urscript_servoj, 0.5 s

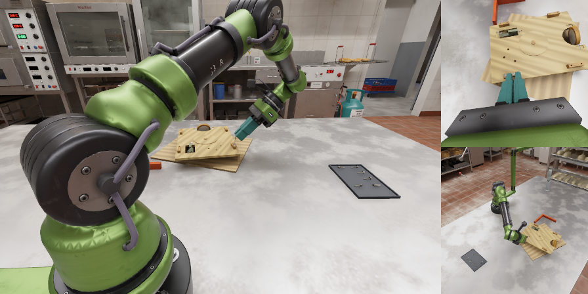R joints 44 59 9 61 -12 113 4, 427 -202 73, -5 70 -72, 99 10 3, 6. Camera -174 -122 314, 90 -2 -43, -3 -100 -1
servoj([0.7600, 1.0242, 0.1589, 1.0587, -0.2175, 1.9635, 0.0726])
rq_move(238)

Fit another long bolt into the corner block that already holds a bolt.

servoj([0.7501, 1.0146, 0.1586, 1.1025, -0.1849, 1.9122, 0.0912])
rq_move(240)
